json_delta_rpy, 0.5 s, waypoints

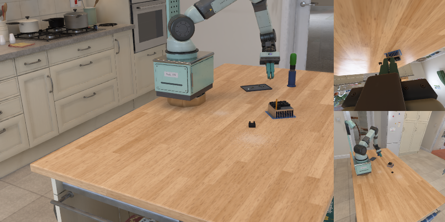R 368 208 123, 29 -59 -76, 90 44 0, 6. Camera 955 -1664 642, -51 79 -34, 85 53 -4

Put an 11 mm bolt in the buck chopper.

{"arm": {"position": {"x": 102.5, "y": -122.4, "z": -12.2}, "rotation": {"roll": -25.9, "pitch": -12.3, "yaw": 0.4}, "grip": 0.00}}
